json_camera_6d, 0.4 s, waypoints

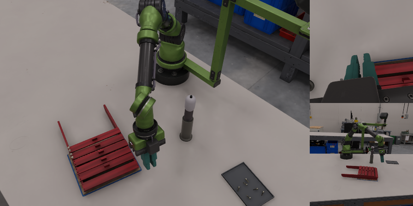R -16 182 925, 7 81 59, -86 34 -37, 11. Camera 910, 0 -68 -73
{"arm": {"position": [-0.016, 0.182, 0.925], "rotation": [0.500, 0.479, -0.722, -0.863, 0.344, -0.369], "gripper": 0.011}}

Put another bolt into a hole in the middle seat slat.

{"arm": {"position": [0.142, 0.228, 0.915], "rotation": [0.532, 0.404, -0.744, -0.839, 0.374, -0.396], "gripper": 0.011}}
